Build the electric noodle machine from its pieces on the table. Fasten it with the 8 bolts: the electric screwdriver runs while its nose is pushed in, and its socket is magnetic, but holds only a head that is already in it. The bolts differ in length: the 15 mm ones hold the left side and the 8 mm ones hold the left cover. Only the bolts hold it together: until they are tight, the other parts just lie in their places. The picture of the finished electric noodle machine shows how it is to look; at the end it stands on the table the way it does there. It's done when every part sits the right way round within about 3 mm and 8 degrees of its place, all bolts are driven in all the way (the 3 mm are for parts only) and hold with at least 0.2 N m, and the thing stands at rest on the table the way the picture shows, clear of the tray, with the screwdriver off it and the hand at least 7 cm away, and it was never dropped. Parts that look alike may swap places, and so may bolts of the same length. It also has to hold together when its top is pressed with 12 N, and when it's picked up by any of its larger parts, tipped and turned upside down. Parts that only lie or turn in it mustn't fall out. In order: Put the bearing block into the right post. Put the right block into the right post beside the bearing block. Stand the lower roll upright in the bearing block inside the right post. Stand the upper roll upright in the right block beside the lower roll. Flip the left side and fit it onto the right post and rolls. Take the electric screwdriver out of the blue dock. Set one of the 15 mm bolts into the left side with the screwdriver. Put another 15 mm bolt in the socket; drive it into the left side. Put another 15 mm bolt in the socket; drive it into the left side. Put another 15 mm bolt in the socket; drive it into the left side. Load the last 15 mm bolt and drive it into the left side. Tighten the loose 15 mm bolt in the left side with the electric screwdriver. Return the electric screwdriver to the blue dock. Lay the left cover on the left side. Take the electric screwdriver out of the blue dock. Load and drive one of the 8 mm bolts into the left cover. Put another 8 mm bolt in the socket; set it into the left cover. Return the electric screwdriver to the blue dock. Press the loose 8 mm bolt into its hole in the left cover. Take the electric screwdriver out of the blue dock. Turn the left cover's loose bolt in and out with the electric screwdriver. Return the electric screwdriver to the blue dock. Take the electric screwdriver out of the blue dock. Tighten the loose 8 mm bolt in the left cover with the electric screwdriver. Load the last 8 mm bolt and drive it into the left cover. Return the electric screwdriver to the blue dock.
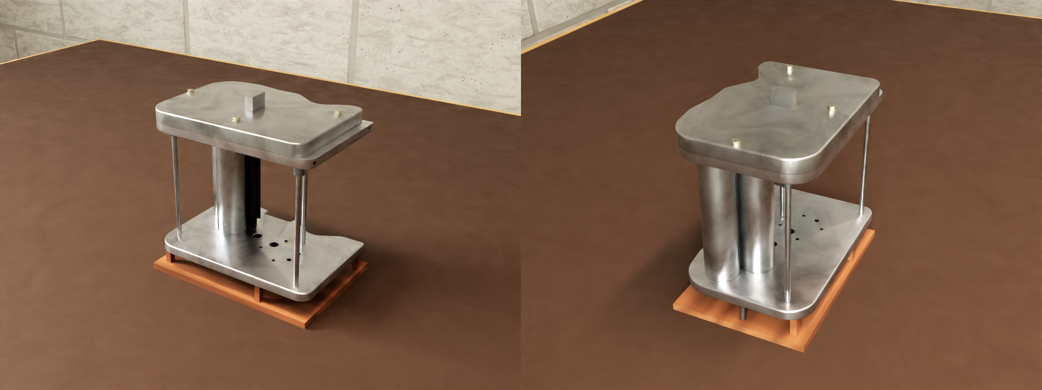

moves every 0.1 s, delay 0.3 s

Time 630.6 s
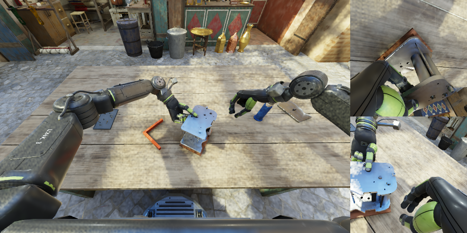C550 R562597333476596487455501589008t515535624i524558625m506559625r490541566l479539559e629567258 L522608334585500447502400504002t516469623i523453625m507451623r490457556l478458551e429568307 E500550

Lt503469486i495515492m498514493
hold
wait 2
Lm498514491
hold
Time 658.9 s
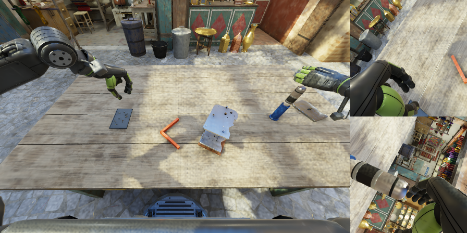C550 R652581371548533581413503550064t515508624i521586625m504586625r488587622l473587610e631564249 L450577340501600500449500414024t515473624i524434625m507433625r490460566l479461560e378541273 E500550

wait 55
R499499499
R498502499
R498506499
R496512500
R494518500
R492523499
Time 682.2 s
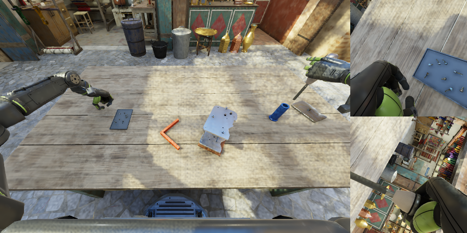C550 R653571374549534581414504550000t515542622i521548624m505548622r488547622l473588610e636561251 L407623370490598482450479416004t517467606i518438608m506457574r490460566l479461559e389558286 E500550

Rt506522491
hold
hold
hold
hold
hold
hold
hold
hold
hold
hold
hold
hold
hold
hold
hold
hold
hold
hold
hold
hold
hold
hold
Rt507522490
hold
hold
Rt507522491
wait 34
L500500499501499499500
L501502500502497497500
L504506500503495495500
L508510501506491491500
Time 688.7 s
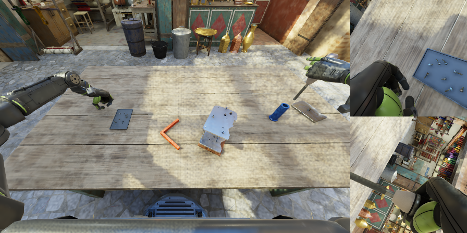C550 R653571374549534581414504550000t515541622i521547624m505548622r488547622l473588610e636561251 L407623370490598482450479416004t517467606i518438608m506457574r490460566l479461559e389558286 E500550

L512512503508488489500
L513515503509487488500
L512516503509488489500
L508512502507491492500
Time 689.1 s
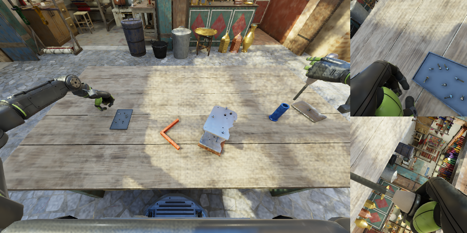C550 R653571374549534581414504550000t515541622i521547624m505548622r488547622l473588610e635561251 L411627371501599488458489410004t517467606i518438608m506457574r490460566l479461559e386561282 E500550

L505506500504495495500
L502502499
L500500499501499499500
hold
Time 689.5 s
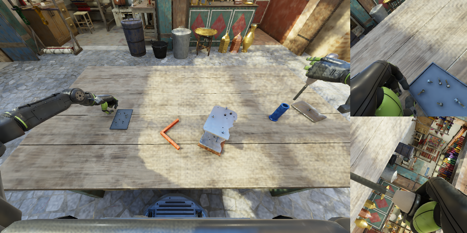C550 R653571374549534581414504550000t515541622i521547624m505548622r488547622l473588610e636561251 L416632373515599499471503404004t517467606i518438608m506457574r490460566l479461559e385564280 E500550

hold
hold
hold
hold
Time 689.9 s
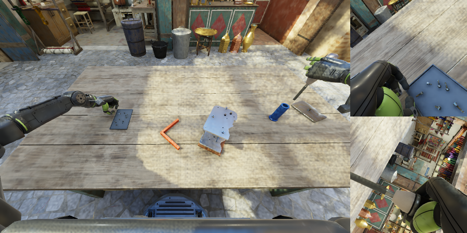C550 R653571374549534581414504550000t515541622i521547624m505548622r488547622l473588610e635561251 L417633373517599501473506404004t517467606i518438608m506457574r490460566l479461559e385565279 E500550

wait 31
Rt508523490
hold
hold
hold
hold
hold
hold
hold
hold
hold
hold
hold
hold
hold
hold
hold
hold
hold
hold
hold
hold
hold
hold
hold
R495498497500500502500
R490498496500501503500
R480497494500503505500
R470497492500504508500
R462498491500505510500
R460498490500506511500
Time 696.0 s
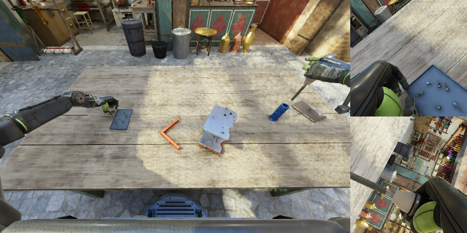C550 R650571373549535580414501552000t515541622i521547624m505548622r488547622l473588610e636561250 L417633373517599501473506404004t517467606i518438608m506457574r490460566l479461559e385565279 E500550

R460497489500506512500
R460497487500506512500
R460497486500506512500
R458496486500506513500e500504498
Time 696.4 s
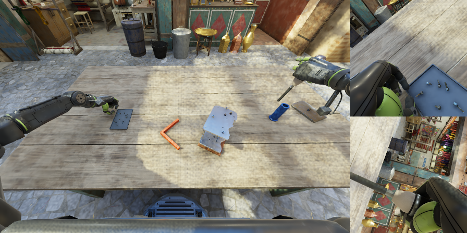C550 R635571369549541577419489558000t515541622i521547624m505548622r488547622l473588610e637556245 L416633373517599501473506404004t517467606i518438608m506457574r490460566l479461559e385565279 E500550

R454497486500507514500 Le500497502
R452497487500508515500e498516509
R453495488501508515500
R454500486501507514500
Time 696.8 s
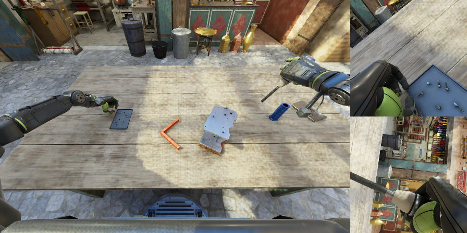C550 R617571364547550573428475564000t515541622i521547624m505548622r488547622l473588610e638553242 L417633373517599501473506404004t517467606i518438608m506457574r490460566l479461559e385565279 E500550

R454500485501507513500e491531520
R455505485500507513500
R456509486500507513500
R456513486500507513500
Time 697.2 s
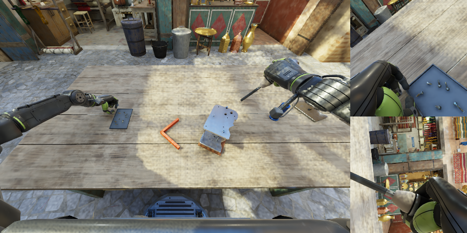C550 R593571356544558569442460571000t515541622i521547624m505548622r488547622l473588610e633561244 L412633369517599501473506404004t517467606i518438608m506457574r490460566l479461559e381564275 E500550

R456514485500507513500 L500499499t500498500i500503500
R457514485500507513500 L501502499t500498499i500502499m500499499r500500499l500500499
R458514486500506513500 L503505500t500497499i500502499m500500497r500500497l500500498
R458514488500506513500 L505508501500501500500i500501499m500500497l500500497
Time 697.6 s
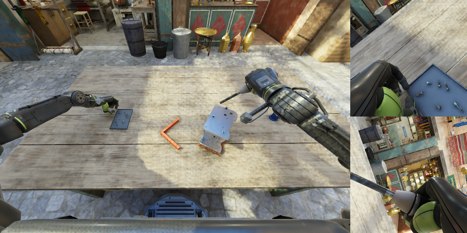C550 R578576353539566564459450576000t515541622i521547624m505548622r488547622l473588610e630578258 L417633373517599501473506404004t517467606i518438608m506457574r490460566l479461559e385564279 E500550

R457515488500507512500e458534524 L506509501m500500497r500500497
R457515487500507512500 L505508501i500501500m500500497r500499498l500499498
R458514486500507512500 L505507500500501500500r500499498
R461513487500506512500 L503507499m500500498r500499498l500499499
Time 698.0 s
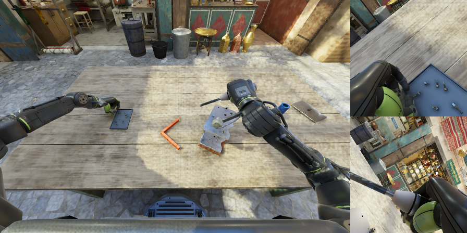C550 R555583345531573561479443579000t515541622i521547624m505548622r488547622l473588610e607598269 L416636372517598501472505404000t517464605i518441607m506457571r490460563l479461557e383565280 E500550

R466511489500505510500 L501507498t500499500i500501500
R475508493500504507500 L501505498
R484505496500503504500e483507505 L502502498t500501501i500500501m500500506r500501505l501502503
R493502498 L502501498
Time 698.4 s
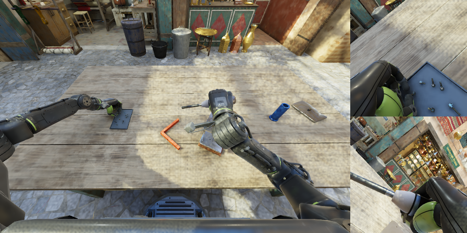C550 R539589341524577559495440580000t515541622i521547624m505548622r488547622l473588610e593607273 L417639372517598500471505404000t517464605i518441607m506457569r490459561l479460555e385566281 E500550

R498499499499500501500 L502502499t500502501
L501503499l500500501
L501503498l500500501
Lt500502502
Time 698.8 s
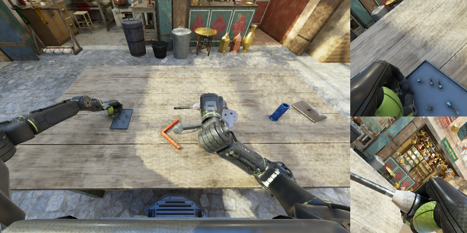C550 R533591340523578559501440580000t515541622i521547624m505548622r488547622l473588610e584611275 L417640372517598500471506404000t517463606i518441608m506457574r490460565l479462558e385567281 E500550

Ll500499501
hold
Lt500503502
hold
Lt500503503
hold
Lt500503503
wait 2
Li500501500
Lt500497501i500505500
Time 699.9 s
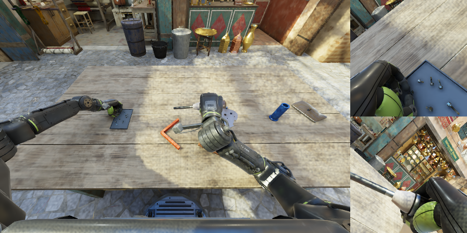C550 R533591340522578558501440580000t515541622i521547624m505548622r488547622l473588610e584611275 L417640373517598501471506404000t517464606i518441608m506457574r490460566l479461560e385567281 E500550

hold
Li501505500
Lt500498501i501504500
Lt500498501
Lt500502500i500501499
Lt500500499i500502498m500500498r500500498l500500499
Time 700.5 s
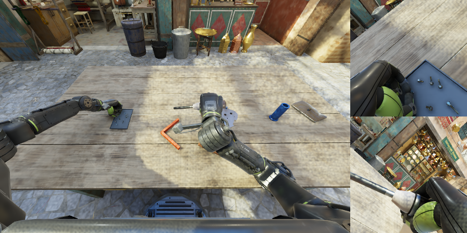C550 R533591340522578558501440580000t515541622i521547624m505548622r488547622l473588610e584611275 L417640373517598501471506404000t518461606i519447608m506457574r490460566l479461560e385567281 E500550

Lm500500497r500500497l500500497
Lm500500497
Lt500499501i500502500m500500497r500500497l500500498
Lm500500497r500499498l500499498
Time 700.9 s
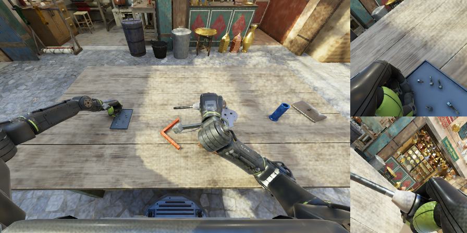C550 R533591340522578558501440580000t515541622i521547624m505548622r488547622l473588610e584611275 L417641373517598501471506404000t518461605i519448607m506457573r490460565l479461559e385567281 E500550

Lr500499498
hold
Lm500500499
hold
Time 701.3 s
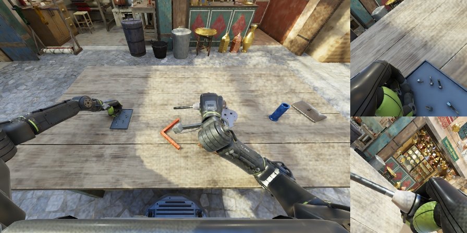C550 R533591340522578558501440580000t515541622i521547624m505548622r488547622l473588610e584611275 L417641373517598501471506404000t518461605i519448607m507456570r490459562l479460556e385567281 E500550

hold
L501503498
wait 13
Lt501497500i501503499m500500499r500499499l500500499
Lm500500498r500499498
Ll500500498
hold
Lt500498499i500503498m500499499r500500499
L501502498
L501501498
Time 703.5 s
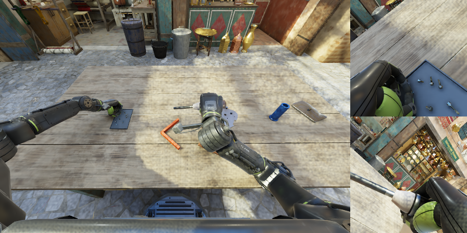C550 R533591340522578558501440580000t515541622i521547624m505548622r488547622l473588610e584611275 L417641373517598501471506404000t518461605i520448608m507456567r490458559l479459554e385568281 E500550

L501499499
L500496499
L500494499
L502490499t500497499
L505486498499500500500t501496499m500500499r500499499l500499499
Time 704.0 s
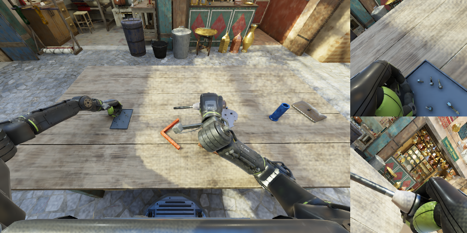C550 R533591340522578558501440580000t515541622i521547624m505548622r488547622l473588610e584611275 L417641372517598500471505404000t518461605i519448607m507455566r490458559l479459553e385567281 E500550

L508483497497500499500i501504498m500500498r500499498
L515480496495500497500l500499498
L522479495492500495500m500500498
L529480493489501494500r499499499
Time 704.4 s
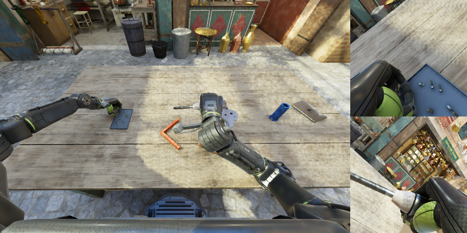C550 R533591340522578558501440580000t515541622i521547624m505548622r488547622l473588610e584611275 L419636372518598498471504404000t518461606i519448608m507455565r490458558l478459552e384565281 E500550

L534481491487501493500t500496498e509491513
L538481489486500492500
L539481487485500491500
L539480488485501491500
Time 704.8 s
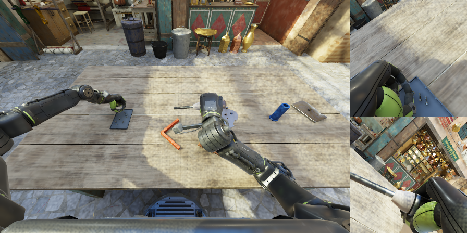C550 R533591340522578558501440580000t515541622i521547624m505548622r488547622l473588610e584611275 L428629369525596486470494405000t518461606i520448608m507455563r490457556l478458551e385563283 E500550

L539478489485501491500i500504498
L541478489484501491500e517495517
L542479489484501491500
L541480489485501491500
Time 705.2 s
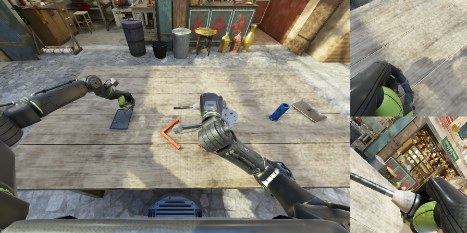C550 R533591340522578558501440580000t515541622i521547624m505548622r488547622l473588610e584611275 L445620364537587466468477408000t518461606i520448608m507455563r489457556l478458551e390560288 E500550

L540481489485501491500
L540482489485500491500
L540481489485500491500e521500515
L540482489485501491500
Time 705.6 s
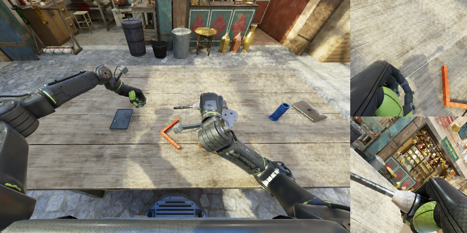C550 R533591340522578558501440580000t515541622i521547624m505548622r488547622l473588610e584611275 L463611358547571447463461416000t518461606i519449608m507455563r489457556l478458551e397559295 E500550

L538483488486501492500
L534487486487500493500
L529491485489500494500
L525496485492501495500
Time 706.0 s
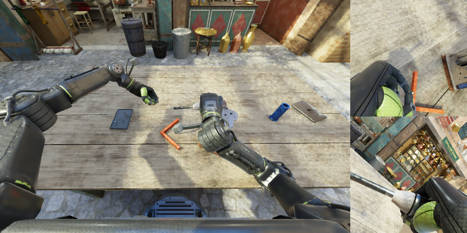C550 R533591340522578558501440580000t515541622i521547624m505548622r488547622l473588610e584611275 L480603354554551433456449426000t518461606i519449608m507455563r489457556l478458551e405559301 E500550

L520499487495500497500
L515501488498500498500e502501501
L511502489
L507501491i501503498
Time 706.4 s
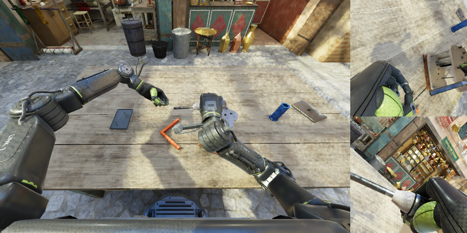C550 R536592341522578558500440580000t515541622i521547624m505548622r488547622l473588610e587612276 L495600349557536426452442434000t518461606i519449608m507455563r489457556l478458551e414562304 E500550

L505501493t501496497
L503500495
L502500497
hold
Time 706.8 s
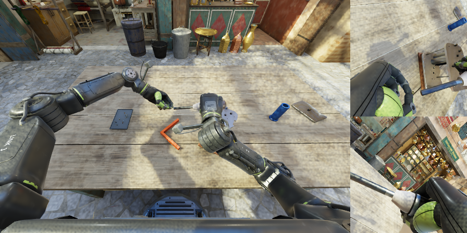C550 R536592341522578558500440580000t515541622i521547624m505548622r488547622l473588610e587612276 L499602345558534426451442435000t518461606i519449608m507455563r489457556l478458551e413563304 E500550

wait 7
Li500503499
hold
hold
hold
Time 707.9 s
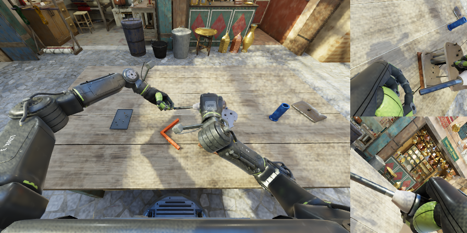C550 R536592341522578558500440580000t515541622i521547624m505548622r488547622l473588610e587612276 L500602344558534426451442435000t518461606i520449608m507455563r489457556l478458551e413563304 E500550

Lt501495497
hold
hold
hold
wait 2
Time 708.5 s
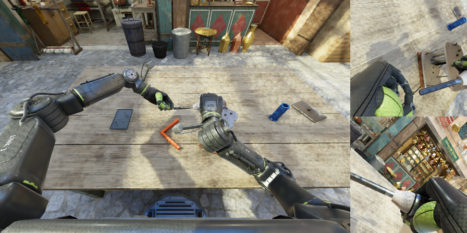C550 R536592341522578558500440580000t515541622i521547624m505548622r488547622l473588610e587612276 L500602344558534426451442435000t518461606i519449608m507455563r489457556l478458551e413563304 E500550

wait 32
Li500502499
hold
hold
hold
hold
hold
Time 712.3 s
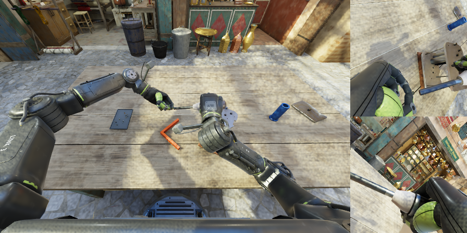C550 R536592341522578558500440580000t515541622i521547624m505548622r488547622l473588610e587612276 L500602344558534426451442435000t518461606i519449608m507455563r489457556l478458551e413563304 E500550

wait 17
L501497498
L504495496
L505494495
L504495496
L503496497
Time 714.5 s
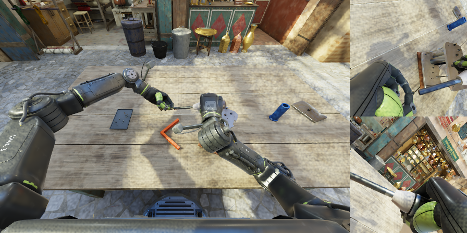C550 R536592341522578558500440580000t515541622i521547624m505548622r488547622l473588610e587612276 L500601344558534426451442435000t518461606i519449608m507455563r489457556l478458551e413563304 E500550

L503497498
L503498498
L503499498
R500499498500500500500
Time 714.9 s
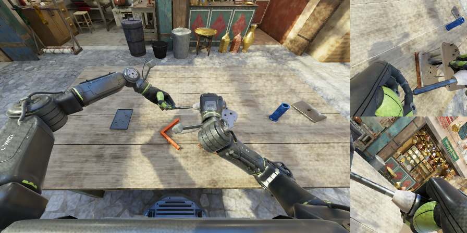C550 R536592341522578558501440580000t515541622i521547624m505548622r488547622l473588610e587612276 L502600343558534426451442435000t518461606i519449608m507455563r489457556l478458551e413563304 E500550

hold
L501499497
R499498499500500500500
L502499498
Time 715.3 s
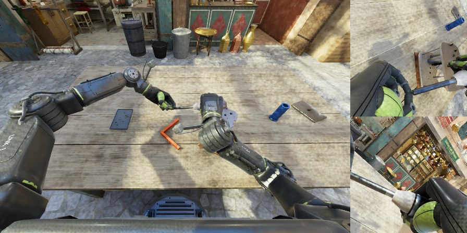C550 R536592341522578558501440580000t515541622i521547624m505548622r488547622l473588610e587612276 L502600343558534426451442435000t518461606i519448608m507455563r489457556l478458551e413563304 E500550

hold
hold
L501499498
L501499498500500500500
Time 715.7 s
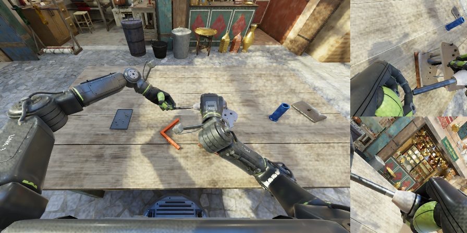C550 R536592341522578559501440580000t514541622i521547624m505548622r488547622l473588610e587612276 L503600343558534426451442435000t517461606i519448608m507455563r489457556l478458551e413563304 E500550

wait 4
L501498498500501501500
L500498499503504505500
L499498500507507509500
L500497500509509511500
L501496500510509512500
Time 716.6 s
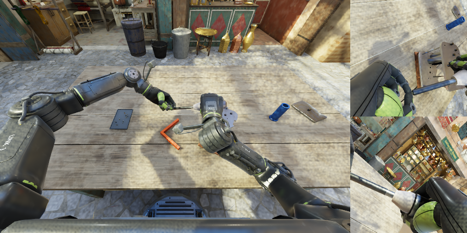C550 R536592341522578559501440580000t515541622i521547624m505548622r488547622l473588610e587612276 L502600342557535426452441435000t517461606i519448608m507455563r489457556l478458551e413563304 E500550

L501496500509509512500
L500496499509508510500
L500497499512502504500
L500498498515496498500e481493492
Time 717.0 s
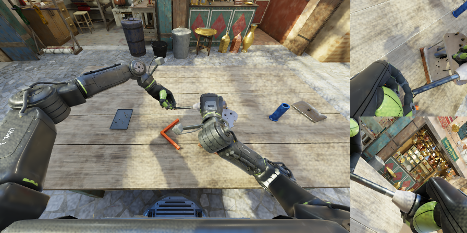C550 R536592341522578559501440580000t515541622i521547624m505548622r488547622l473588610e587612276 L502600343541553425453442433000t517461606i519448608m507455563r489457556l478458551e417557307 E500550

L499498498516493494500
L499498498516493493500
L499499498516492494500
L500499498516492494500t502495497
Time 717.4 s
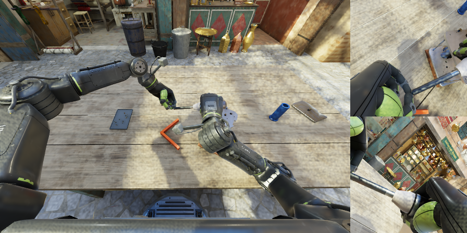C550 R536592341521578559501440580000t515541622i521547624m505548622r488547622l473588610e587612276 L501600343540568439455457422000t517461606i519448608m507455563r489457556l478458551e412552305 E500550

L500498497516492493500i501503499e481496487
L500498497515493493500
L500498497509496496500
hold
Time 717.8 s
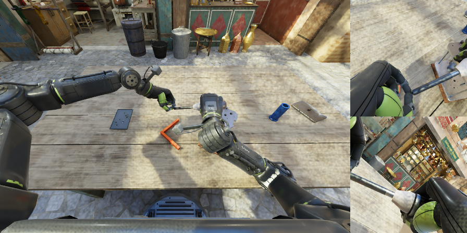C550 R533591340522578559501440580000t515541622i521547624m505548622r488547622l473588610e584611274 L499600343551575458460478411000t517461605i519448608m507455563r489457556l478458551e402551300 E500550

L501498499501500500500
Li500504498
hold
L501499499
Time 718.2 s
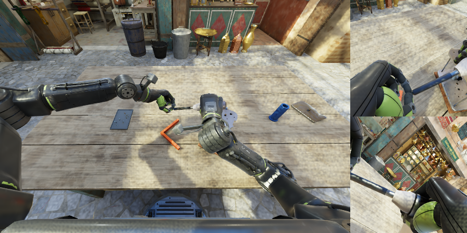C550 R533592340522578559501440580000t515541622i521547624m505548622r488547622l473588610e584611274 L499600343557576469464490407000t518461605i520448608m507455563r489457556l478458551e398551296 E500550

hold
hold
hold
L501499499501499500500
L500499499506496498500
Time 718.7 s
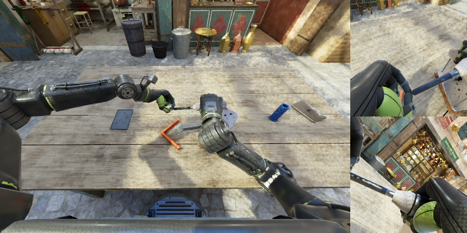C550 R533592340522578559501440580000t515541622i521547624m505548622r488547622l473588610e584611274 L499600343557577470464490407000t517461605i519448608m507455563r489457556l478458551e397551296 E500550

L499500499512494495500
L500500497516493494500
L501499497516493493500
L501499498516492493500
